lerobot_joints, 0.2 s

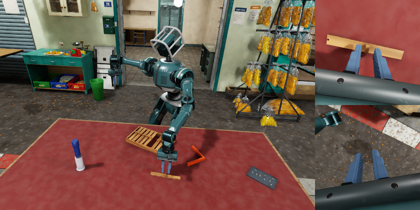R joints 100 58 -80 113 -77 105 -25, 400 -250 1035, 0 0 -100, 99 -13 0, 20. L joints 76 48 -91 31 -90 63 23, 578 587 803, 20 16 -97, 62 -78 0, 24. Torso joints 352. Base. Camera 1135 1116 1625, -59 -66 -47, -75 66 3
{"right_j1.pos": 100.3, "right_j2.pos": 58.2, "right_j3.pos": -80.2, "right_j4.pos": 113.3, "right_j5.pos": -77.3, "right_j6.pos": 104.7, "right_j7.pos": -25.3, "right_grip.pos": 18, "left_j1.pos": 76.3, "left_j2.pos": 47.9, "left_j3.pos": -91.4, "left_j4.pos": 30.5, "left_j5.pos": -90.3, "left_j6.pos": 62.5, "left_j7.pos": 22.7, "left_grip.pos": 22, "t1.pos": 352.0, "forward.pos": 0.0, "left.pos": 0.0, "turn_left.pos": 0.0}

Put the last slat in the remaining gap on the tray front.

{"right_j1.pos": 100.3, "right_j2.pos": 58.2, "right_j3.pos": -80.2, "right_j4.pos": 113.3, "right_j5.pos": -77.3, "right_j6.pos": 104.7, "right_j7.pos": -25.2, "right_grip.pos": 18, "left_j1.pos": 74.3, "left_j2.pos": 44.1, "left_j3.pos": -90.3, "left_j4.pos": 23.2, "left_j5.pos": -88.7, "left_j6.pos": 61.2, "left_j7.pos": 18.2, "left_grip.pos": 22, "t1.pos": 352.0, "forward.pos": 0.0, "left.pos": 0.1, "turn_left.pos": 0.0}
